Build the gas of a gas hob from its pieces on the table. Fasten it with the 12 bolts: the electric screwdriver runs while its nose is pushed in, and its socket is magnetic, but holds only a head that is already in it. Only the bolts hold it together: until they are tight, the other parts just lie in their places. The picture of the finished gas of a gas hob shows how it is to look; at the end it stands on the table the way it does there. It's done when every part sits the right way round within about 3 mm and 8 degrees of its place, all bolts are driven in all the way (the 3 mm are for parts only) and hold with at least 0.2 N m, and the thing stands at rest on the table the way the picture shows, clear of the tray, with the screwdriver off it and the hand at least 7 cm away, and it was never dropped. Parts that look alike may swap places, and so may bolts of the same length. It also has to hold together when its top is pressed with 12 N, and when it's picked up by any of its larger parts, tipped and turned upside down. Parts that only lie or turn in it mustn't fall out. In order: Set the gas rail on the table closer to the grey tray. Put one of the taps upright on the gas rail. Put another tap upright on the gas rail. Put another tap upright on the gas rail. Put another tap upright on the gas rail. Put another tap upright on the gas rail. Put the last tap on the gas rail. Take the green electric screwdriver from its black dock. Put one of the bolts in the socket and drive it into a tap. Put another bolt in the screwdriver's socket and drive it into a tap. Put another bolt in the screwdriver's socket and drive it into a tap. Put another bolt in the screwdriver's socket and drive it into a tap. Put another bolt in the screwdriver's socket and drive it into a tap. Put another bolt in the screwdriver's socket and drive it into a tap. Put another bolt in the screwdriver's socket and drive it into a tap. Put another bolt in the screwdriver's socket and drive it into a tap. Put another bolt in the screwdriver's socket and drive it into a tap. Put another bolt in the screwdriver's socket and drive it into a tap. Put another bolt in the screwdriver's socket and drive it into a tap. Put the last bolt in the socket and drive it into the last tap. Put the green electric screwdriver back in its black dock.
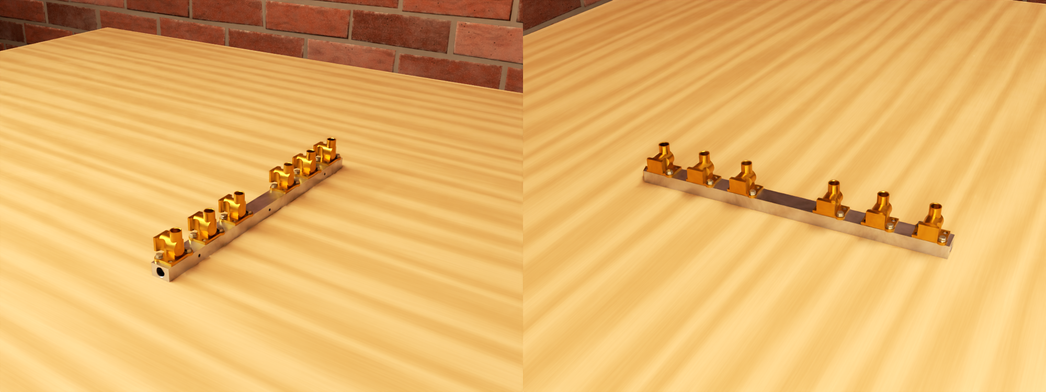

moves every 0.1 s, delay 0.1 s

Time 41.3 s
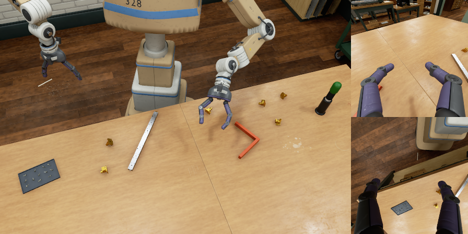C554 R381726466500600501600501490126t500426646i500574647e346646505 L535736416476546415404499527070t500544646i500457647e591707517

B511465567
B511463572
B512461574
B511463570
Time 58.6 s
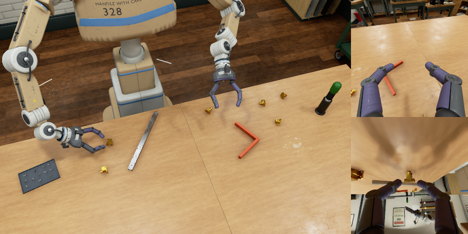C554 R419773417573565521477494597034t500474646i500525647e360684447 L551736438509546412401500489070t500544646i500457647e565707555

R499499501
hold
R500498501500500500500
hold
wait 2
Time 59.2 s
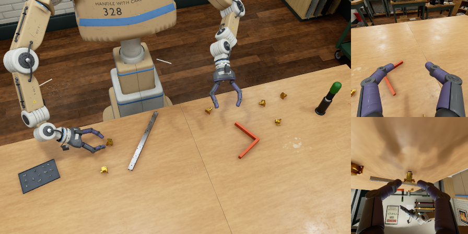C554 R419773417574564521473500596034t500474646i500525647e361685448 L551736438509546412401500489070t500544646i500457647e565707555

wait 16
R501500501
R502502502500501500500
R504504503
R505505503500501500500
R507506503499501500500
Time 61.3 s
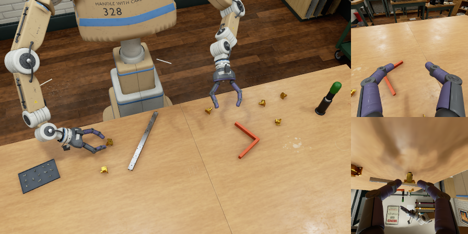C554 R419774417574564521473500596034t500474646i500525647e362686448 L551736438509546412401500489070t500544646i500457647e565707555

R507506503
R507505504500501500500
R506504504
R504503503
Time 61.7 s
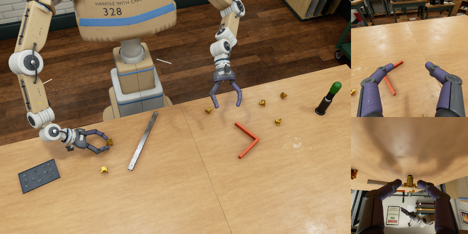C554 R422777418574564520474500597034t500474646i500525647e364689449 L551736438509546412401500489070t500544646i500457647e565707555

R503501501
hold
hold
hold
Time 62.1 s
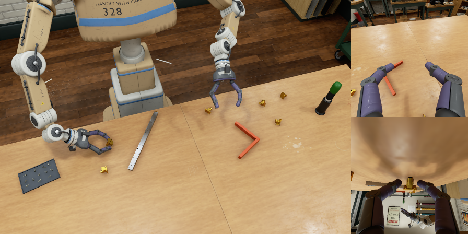C554 R424778418574564520475500597034t500474646i500525647e365690449 L551736438509546412401500489070t500544646i500457647e565707555

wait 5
Rt500505500i500495500
R499499502
Rt500505500i500495500
R500498502i500497499
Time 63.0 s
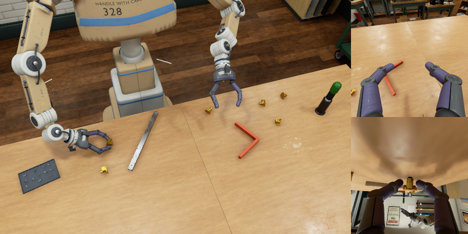C554 R424778418574564519475500597026t500479646i500521647e365690449 L551736438509546412401500489070t500544646i500457647e565707555

Rt500505498i500492497
Rt500509497i500486495
Ri500489497
Rt500506498i500491497
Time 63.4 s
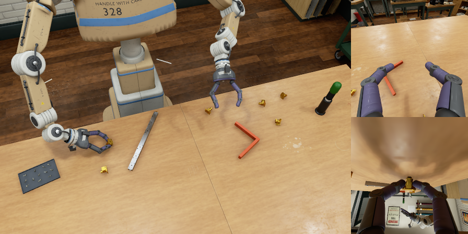C554 R424778418574564520475500597012t500484644i500513644e365690449 L551736438509546412401500489070t500544646i500457647e565707555

Rt500506498i500491497
hold
Rt500508498i500489496
hold
hold
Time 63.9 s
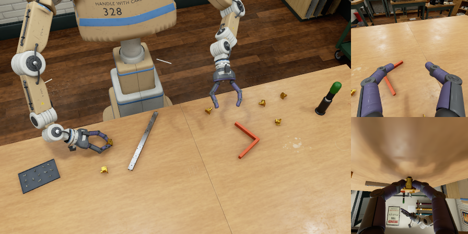C554 R424778418574564519475500597011t500485645i500513644e365690449 L551736438509546412401500489070t500544646i500457647e565707555

Rt500508497i500488496
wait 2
R499497502t500509497i500487495
R500495502
R500491501502502500500
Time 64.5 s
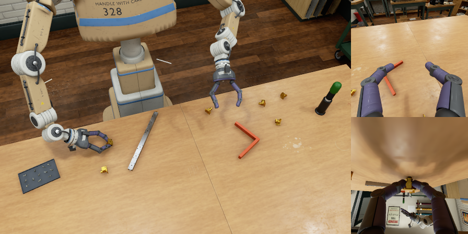C554 R424778418574564520475500597010t500486645i500513645e365690449 L551736438509546412401500489070t500544646i500457647e565707555

R500487502506506501500
R499485502512512501500
R499486503519518502500e484494501
R499488504524522502500
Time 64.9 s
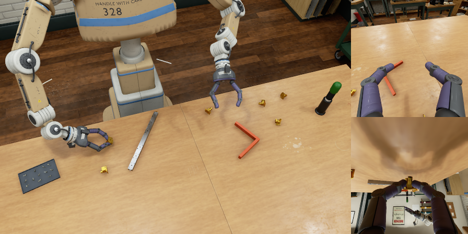C554 R424774419575563518483491598009t500487645i500512645e361685448 L551736438509546412401500489070t500544646i500457647e565707555

R499489505526523502500t500509497
R499490505527523502500
R499490504527523502500i500487495
R499491504528523502500
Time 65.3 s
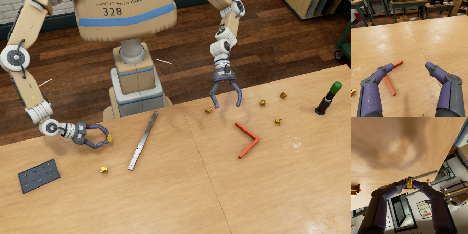C554 R424770420579559515515457589008t500487645i500512645e354685450 L551736438509546412401500490070t500544646i500457647e565707555

R499493504528523501500
R500493504528522500500
R499494504528521500500
R500495505529521500500
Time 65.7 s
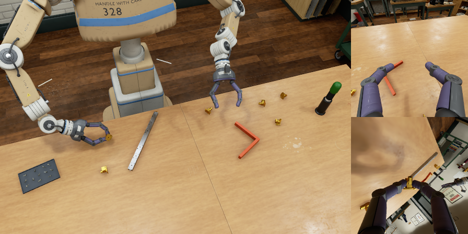C554 R424767421583555511540428557008t500487645i500512645e348686453 L551736438509546412401500490070t500544646i500457647e565707555

R500496504530521500500
R500497504530521499500
R499498504530521499500
R499499504529520499500
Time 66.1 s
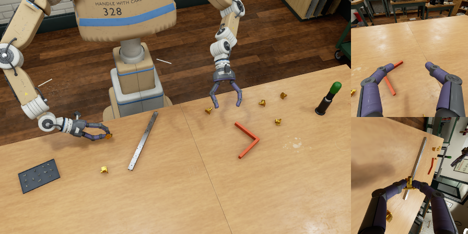C554 R424766423586550508550414508008t500487645i500512645e345689457 L551736438509546412401500490070t500544646i500457647e565707555

R499500504530520498500
R499501504530519497500
R499502505531519497500t500509496
R500503505531518497500
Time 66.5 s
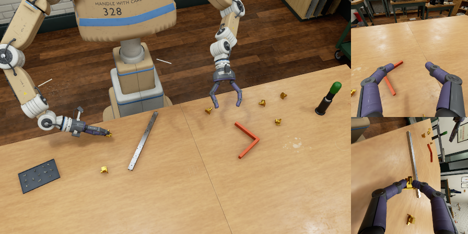C554 R424766424589546504543420458008t500487645i500512645e342694461 L551736438509546412401500490070t500544646i500457647e565707555

R500504505531518497500
R500504504531517496500e501510508
R500505504531517496500
R500506504532517496500
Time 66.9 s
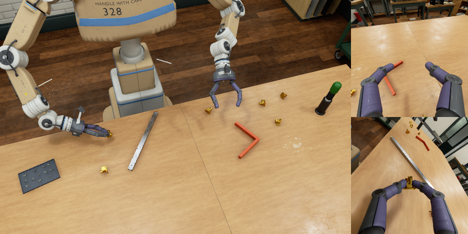C554 R424768425591540500524446419008t500487645i500512645e342698465 L551736438509546412401500490070t500544646i500457647e565707555

R500507504531516496500
R499508504528514496500
R500510504522511496500
R500511503515508497500
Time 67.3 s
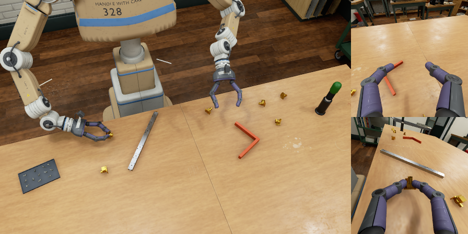C554 R424771426593536496501486401008t500487645i500512645e344703469 L551736438509546412401500490070t500544646i500457647e565708555

R501509502507504499500
R500505501
R500501500500500500500
hold
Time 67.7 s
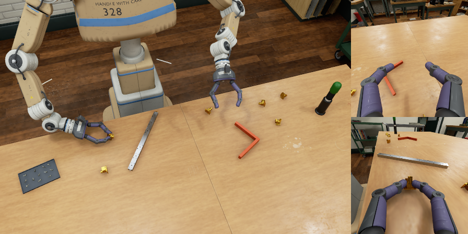C554 R424776426594534494494500400008t500487645i500512645e347707470 L551736438509546412401500489070t500544646i500457647e565708555

hold
hold
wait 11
R500500501
R499502501
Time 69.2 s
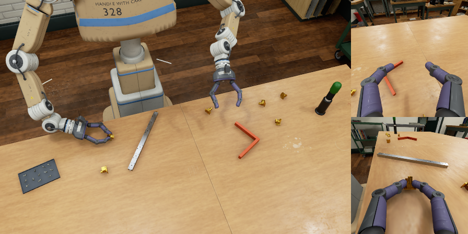C554 R424776426594534494494500400008t500487645i500512645e347707470 L551736438509546412401500489070t500544646i500457647e565708555

R499503501
R499504501
R500503501
R499502501
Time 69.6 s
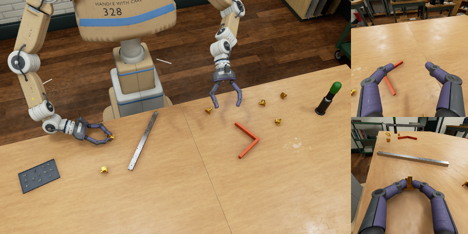C554 R424777426594534494494500400008t500487645i500512645e349707469 L551736438509546412401500489070t500544646i500457647e565708555

R498502501
R498502501
R498502501
R498502501
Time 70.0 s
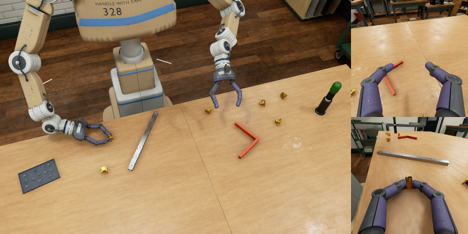C554 R423778426594533494494500400008t500487645i500511645e349708469 L551736438509546412401500490070t500544646i500457647e565708555

R499502501
R499501501
hold
R500500501
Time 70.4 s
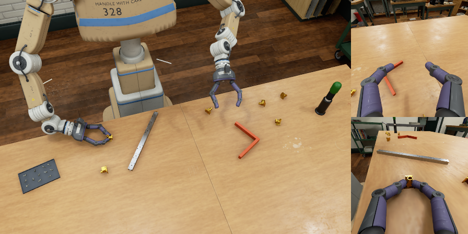C554 R422779426594533494494500400008t500487645i500511645e350708469 L551736438509546412401500489070t500544646i500457647e565708555

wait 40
Rt500505498i500494498
Rt500499500i500499500
Rt500498500i500502500
Rt500496500i500504500
Rt500494500i500507500
R500499502t500494500i500508501
Ri500506501
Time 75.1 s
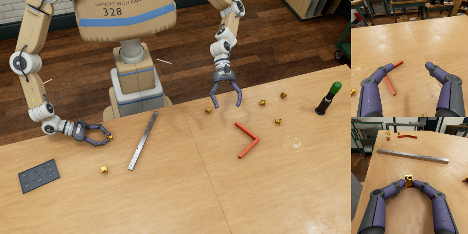C554 R422779426594534494494500400016t500482645i500515645e350708469 L551736438509546412401500489070t500544646i500457647e565708555

hold
R500498501
R500496501t500500501
R499495501
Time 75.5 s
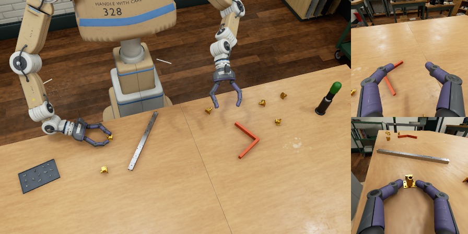C554 R422779426594534494494500400026t500478645i500521646e350708469 L551736438509546412401500489070t500544646i500457647e565708555

R499495501
R499493501t500499500i500502501
R499490500
R497486501t500498500i500503501
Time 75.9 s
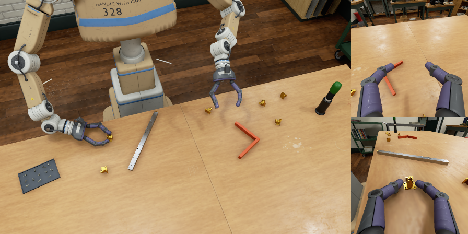C554 R422778426594534494494500400026t500478646i500521646e348707470 L551736438509546412401500489070t500544646i500457647e565708555

R496482501i500502500
R495482501
R496486501
R497491501
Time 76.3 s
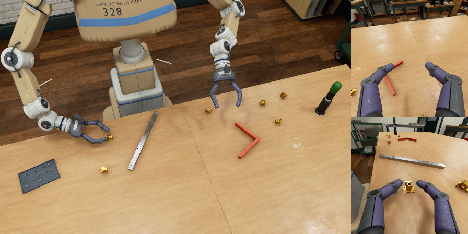C554 R421772426594534494493500400030t500477646i500523647e342704471 L551736438509546412401500490070t500544646i500457647e565708555

R499495501
hold
hold
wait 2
B500503500
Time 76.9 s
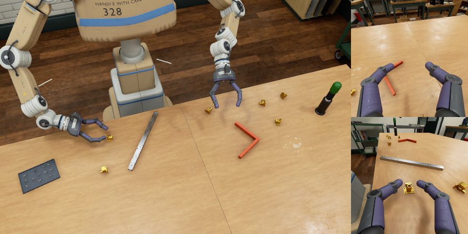C554 R420770426594534494494500400031t500476646i500524647e341703471 L551736438509546412401500489070t500544646i500457647e565708555

B500514500
B500530500
R503498502500500501500 B500542500
R504497503 B501544500
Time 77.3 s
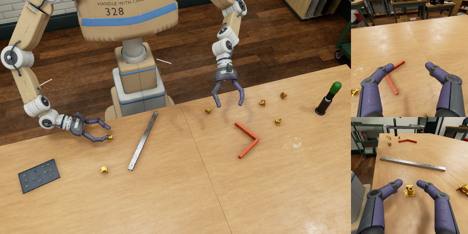C554 R425770428594533494494500400031t500476646i500524647e346703473 L555736440509547412401500489070t500544646i500457647e571708557

B501536499
B500522499
hold
hold
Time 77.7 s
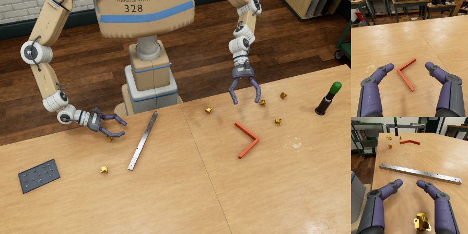C554 R441769432594535494493500400031t500476646i500524647e360703477 L571737444509546412401499490070t500544646i500457647e584708560

hold
hold
hold
hold
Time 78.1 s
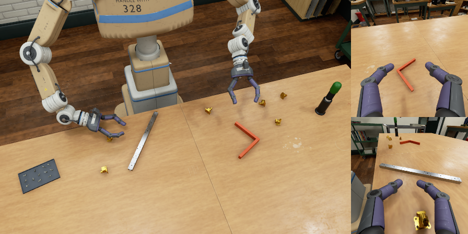C554 R439770432594534494493500400031t500476646i500524647e360703477 L570736444509546412401500490070t500544646i500457647e585708560

hold
hold
hold
hold
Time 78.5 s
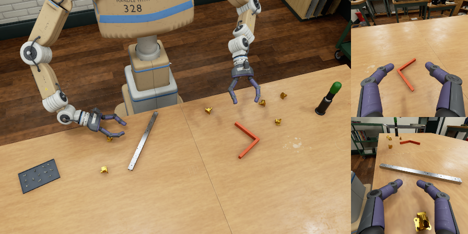C554 R440770432594534494493500400031t500476646i500524647e360703477 L570736444509546412401500490070t500544646i500457647e585708560

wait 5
R500498501497499501500
R499497501492498503500
R498494501484495505500
R497493502476493507500
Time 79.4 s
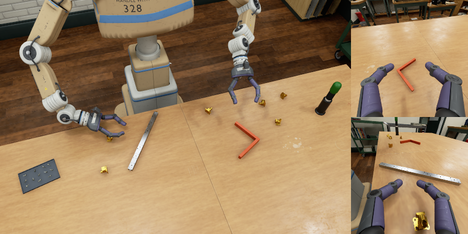C554 R440769432593536493495495400031t500476646i500524647e359703477 L570736444509546412401500490070t500544646i500457647e585708560

R497492502470492509500
R497491502468491510500
R497491501468489511500
R496491501468488511500
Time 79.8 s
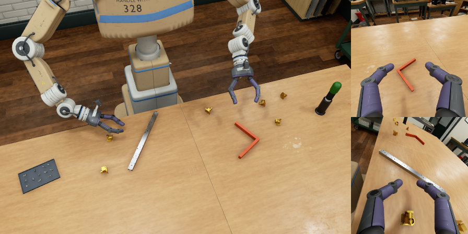C554 R438767432589544488509458410031t500476646i500524647e353698479 L570736444509546412401500490070t500544646i500457647e585708560

R496491501468488512500
R497492502468487513500t500498500i500501500
R497493501469486514500i500502500
R497493501470486514500
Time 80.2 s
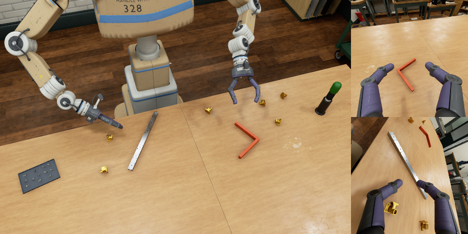C554 R437764432583552481533427440031t500476646i500524647e348693479 L570736444509546412401500490070t500544646i500457647e585708560

R497493501471485514500t500497500i500503500
R497493502472484515500t500498500i500502500
R497494502472483516500t500496500i500503500
R497495501472483517500
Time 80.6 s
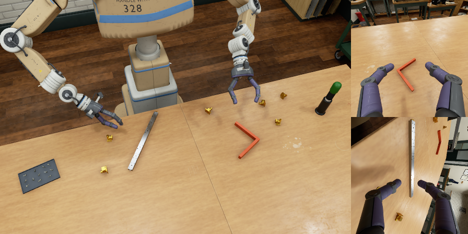C554 R436762432576560475557420483037t500473646i500526647e345689479 L570736444509546412401500490070t500544646i500457647e585708560

R498495501473483517500
R497495501475483517500e500492495
R497496501476482518500
R497496501476481519500
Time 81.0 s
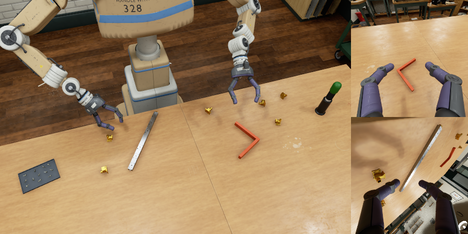C554 R434761433567567468574438527041t500470646i500528647e344686478 L570736444509546412401500490070t500544646i500457647e584708560

R497498502476480520500
R497498502477480520500
R498498502478479520500
R498499501479479521500
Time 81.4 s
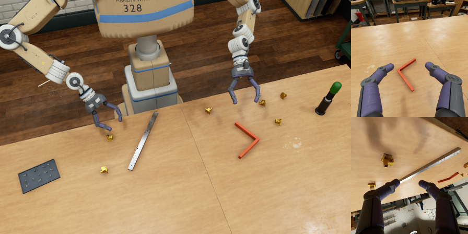C554 R432761432557573462574475563042t500470646i500528647e345684477 L570736444509546412401500490070t500544646i500457647e584707560

R497500501481479521500
R497500501481478521500
R497500501482477522500
R498501502483477523500
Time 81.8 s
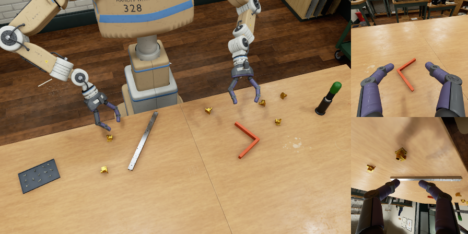C554 R431761432547577457552515584042t500470646i500528647e346684475 L570736444509546412401500490070t500544646i500457647e584707560

R497502501484477523500
R497503501485477523500
R497503501485477524500e513501487
R497503501486477524500
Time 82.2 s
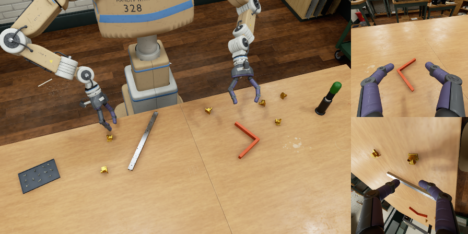C554 R430762432537580453513546588042t500470646i500528647e350685472 L570736444509546412401500490070t500544646i500457647e584707560

R497503501488477524500
R497504501489476525500
R497505501490476525500
R497506501491476525500
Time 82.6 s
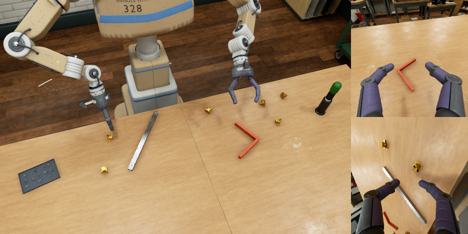C554 R428764432525582449466557575042t500470646i500528647e355685467 L570736444509546412401500490070t500544646i500457647e585708560

R497506501492477525500
R497506501493476526500
R497506501494476527500
R497506501495476527500
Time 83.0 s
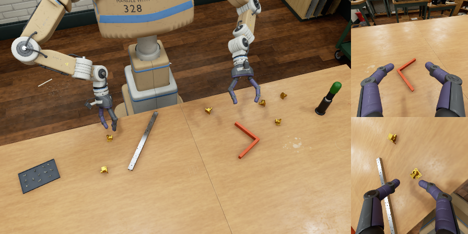C554 R427767432513583446425544549042t500470646i500528647e363687462 L570736444509546412401500490070t500544646i500457647e585708560

R497507501497477526500
R497507501497479524500
R497505501498482520500
R498504501499488515500
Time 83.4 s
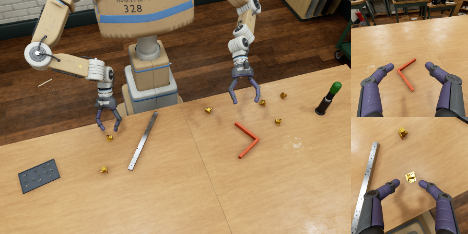C554 R426770432502583444403514518042t500470646i500528647e375689457 L570736444509546412401500490070t500544646i500457647e585708560

R498502501499494509500
hold
hold
R499499501500500500500
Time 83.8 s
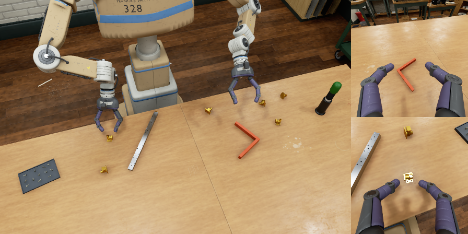C554 R425771432497582442400500506042t500470646i500528647e380691456 L570736444509546412401500490070t500544646i500457647e585708560

hold
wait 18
R500499500500499500500
R500501499500496500500
R500504498500493500500
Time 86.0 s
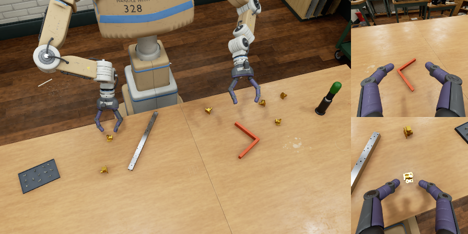C554 R425771432497582443400500505042t500470646i500528647e380691456 L570736444509546412401500490070t500544646i500457647e585708560

R500506497500491500500
R500507495500491499500
R500508493500492499500
R500507493500494499500
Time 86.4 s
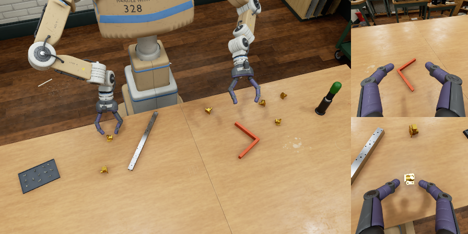C554 R426774430502582442400499495042t500470646i500529647e377686455 L570736444509546412401500490070t500544646i500457647e585708560

R501506494
R501505495
R500504497
hold
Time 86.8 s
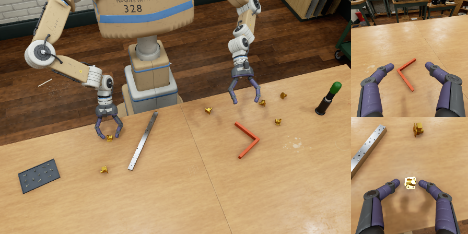C554 R426777427506582443401500490042t500470646i500529647e377683454 L570736444509546412401500490070t500544646i500457647e585708560

R500500500
hold
R500499501
hold
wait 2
